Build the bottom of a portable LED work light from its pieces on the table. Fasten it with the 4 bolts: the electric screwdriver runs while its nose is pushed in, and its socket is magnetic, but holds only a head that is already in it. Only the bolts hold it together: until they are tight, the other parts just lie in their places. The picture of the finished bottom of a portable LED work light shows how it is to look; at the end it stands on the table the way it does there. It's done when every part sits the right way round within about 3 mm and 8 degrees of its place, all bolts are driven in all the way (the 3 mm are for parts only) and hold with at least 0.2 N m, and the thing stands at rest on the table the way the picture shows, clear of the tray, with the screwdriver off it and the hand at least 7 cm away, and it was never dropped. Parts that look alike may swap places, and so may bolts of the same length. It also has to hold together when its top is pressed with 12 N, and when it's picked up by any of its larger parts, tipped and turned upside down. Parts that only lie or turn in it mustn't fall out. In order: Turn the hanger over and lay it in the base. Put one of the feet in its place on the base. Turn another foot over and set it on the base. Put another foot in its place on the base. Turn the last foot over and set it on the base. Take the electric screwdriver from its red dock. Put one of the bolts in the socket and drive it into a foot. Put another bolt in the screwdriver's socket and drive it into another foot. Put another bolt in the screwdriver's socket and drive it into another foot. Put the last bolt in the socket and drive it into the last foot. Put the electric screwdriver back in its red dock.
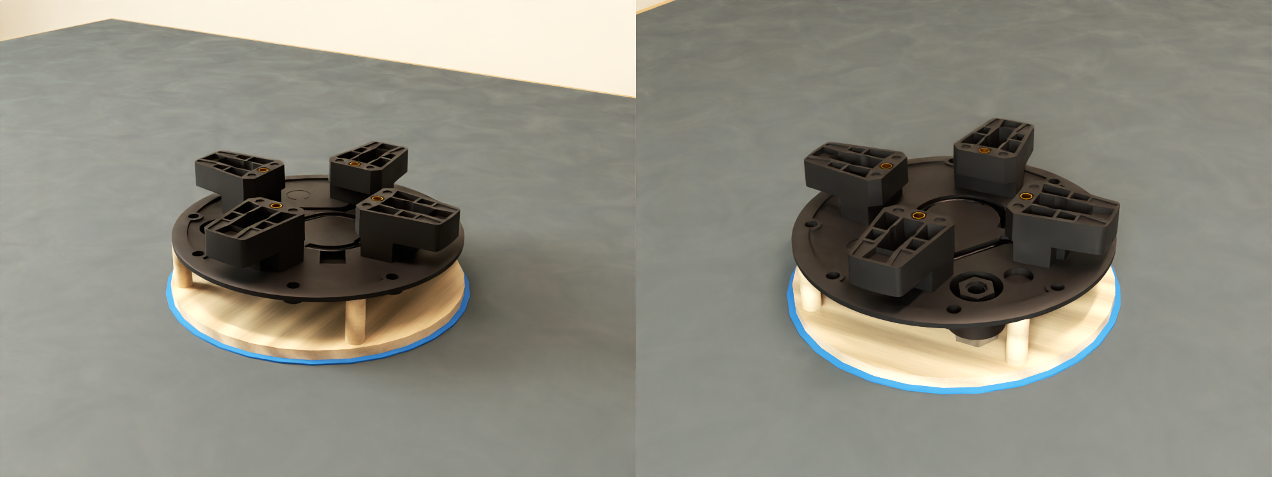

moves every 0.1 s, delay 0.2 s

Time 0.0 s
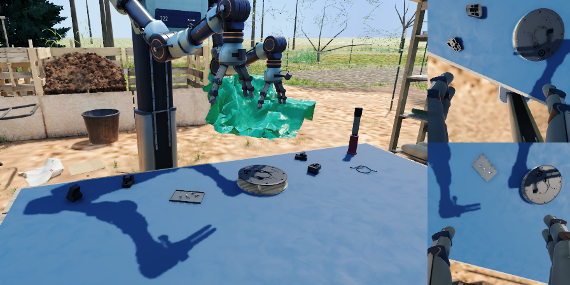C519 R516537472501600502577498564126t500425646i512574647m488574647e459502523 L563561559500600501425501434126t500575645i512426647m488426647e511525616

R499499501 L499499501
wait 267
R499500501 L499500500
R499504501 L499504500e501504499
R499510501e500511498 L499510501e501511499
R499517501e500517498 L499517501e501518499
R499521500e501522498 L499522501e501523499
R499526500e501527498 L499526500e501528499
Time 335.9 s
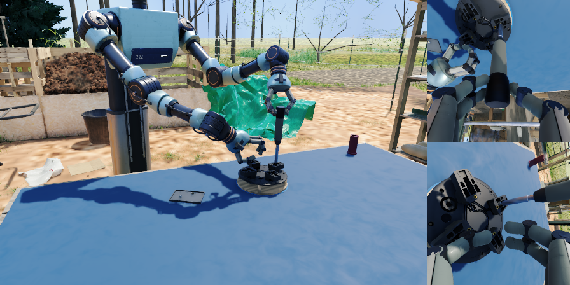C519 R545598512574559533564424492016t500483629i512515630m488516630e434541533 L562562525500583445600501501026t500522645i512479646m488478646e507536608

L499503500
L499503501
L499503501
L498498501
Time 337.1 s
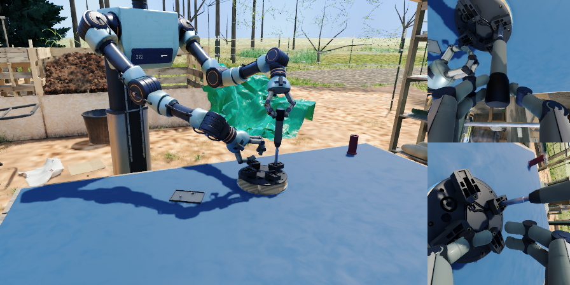C519 R545598512574559533564424492016t500483629i512515630m488516630e434541533 L562564525500583445600501501026t500522645i512479646m488478646e506537608

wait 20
L499498501
L499500501
L499502501
L498504501
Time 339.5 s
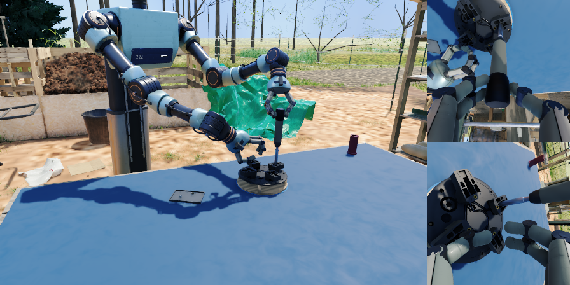C519 R545598512574559533564424492016t500483629i512515630m488516630e434541533 L562564525500583445600501501026t500522645i512479646m488478646e506537608

L499504501
L499504501
L499503501
L499503501
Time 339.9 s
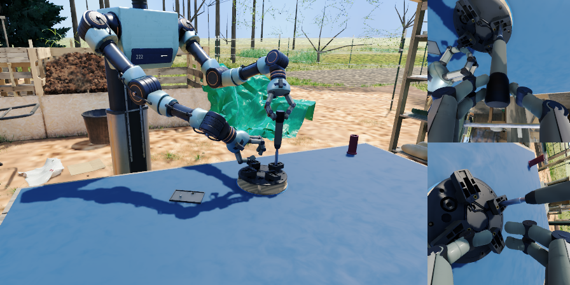C519 R545598512574559533564424492016t500483629i512515630m488516630e434541533 L562566525500583445600501501026t500522645i512479646m488478646e506537608

L498502501
L498501501
hold
L499498501
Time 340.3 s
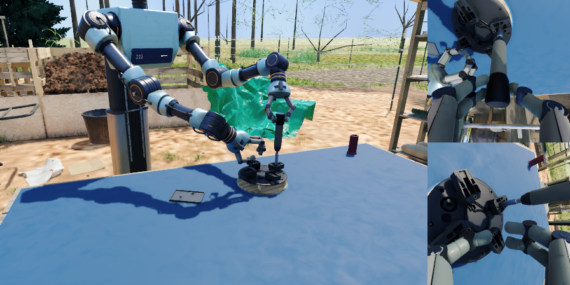C519 R545598512574559533564424492016t500483629i512515630m488516630e434541533 L563569524500583445600501501026t500522645i512479646m488478646e506537609

hold
hold
hold
L498498501
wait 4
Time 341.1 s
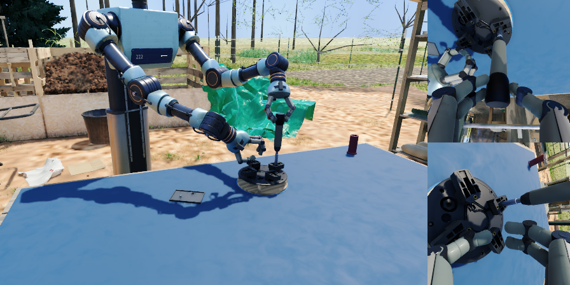C519 R545598512574559533564424492016t500483629i512515630m488516630e434541533 L563569524500583445600501501026t500522645i512479646m488478646e506537609

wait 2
Rt500501500m500499500
R495499500497498500500t500502500i500499500 L499499501
R489501498493494500500t500504499i500498499m500498499 L499500501
R481503495488489500500t500505498i500496498m500496498 L498502501
R475505493483484500500 L498504501
R470507492479480501500t500503499i500497499m500497499 L498505501
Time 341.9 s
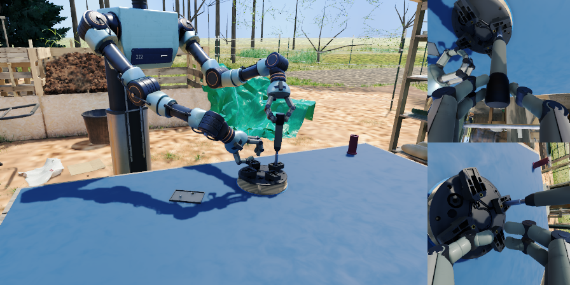C519 R542599511572561533565424501012t500485629i512514630m488515630e433542533 L563569524500583444600501501026t500522645i512479646m488478646e506537609

R468508492478479501500i500498500 L498505502
R466508491478477502500t500497502i500502502m500502502 L499505502
R468507491480477502500i500502502m500502502
R468507491480476503500 L500504501
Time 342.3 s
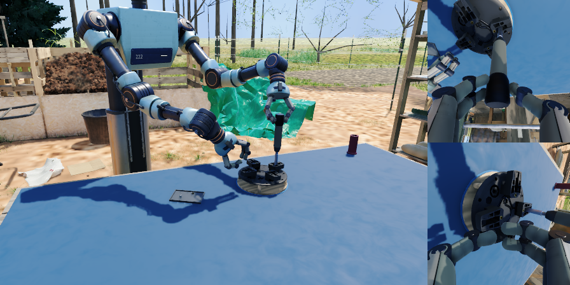C519 R528603508561572532559431542005t500489627i512511629m488511629e427547535 L562570525500583444600500500026t500522645i512479646m488478646e505538609

R467508491480476504500
R467508490481476505500
R466509490481475506500
R467509490483475506500
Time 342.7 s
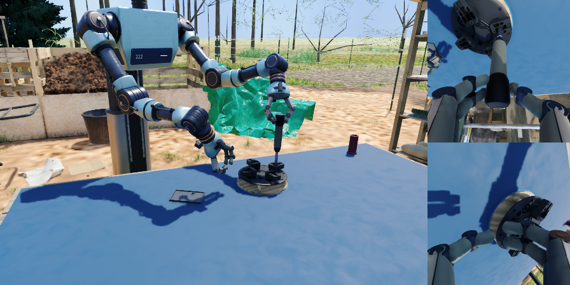C519 R515607505549582529542449575011t500486629i512513630m488513630e422551536 L563570525500583444600500500026t500522645i512479646m488478646e506538609

R466511491484474507500
R466510490485474508500 L499504501
R464510490485474509500
R465509490486474510500
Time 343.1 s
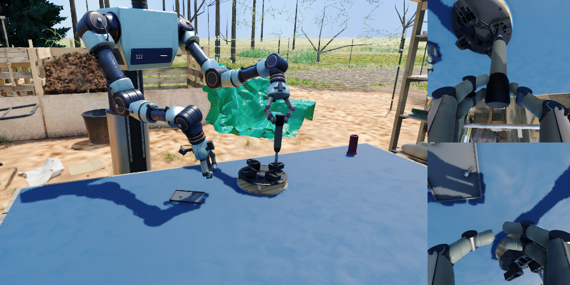C519 R499612501532592521512474596011t500486629i512513630m488513630e418554537 L562570525500583444600500500026t500522645i512479646m488478646e506538609

R464511490488473511500
R466510491490475512500 L499504501
R469509492491478511500
R478511494494484508500
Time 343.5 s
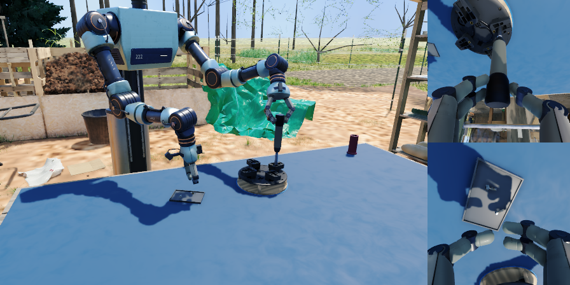C519 R480619495509599509471494596011t500486629i512513630m488513630e413556539 L563570525500583444600500500026t500522645i512479646m488478646e506538609

R488514496497492505500 L499504502
R496512498
R499505500
R500500501500500500500
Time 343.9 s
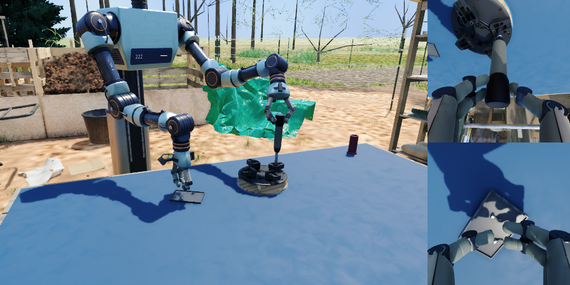C519 R471624492498600502453497588011t500486629i512513630m488513630e411558540 L563570525500583444600500500026t500522645i512479646m488478646e506538609

hold
L498504501
hold
hold
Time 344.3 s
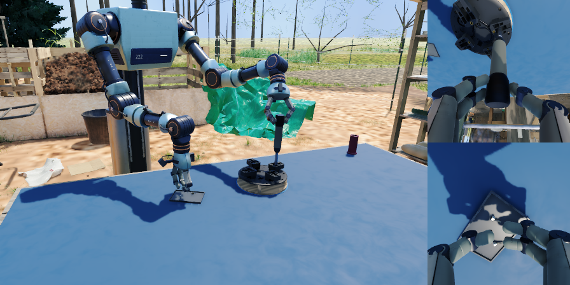C519 R471625492498600502453497588011t500486629i512513630m488513630e411558540 L563570525500583444600500500026t500522645i512479646m488478646e506538609

hold
hold
hold
hold
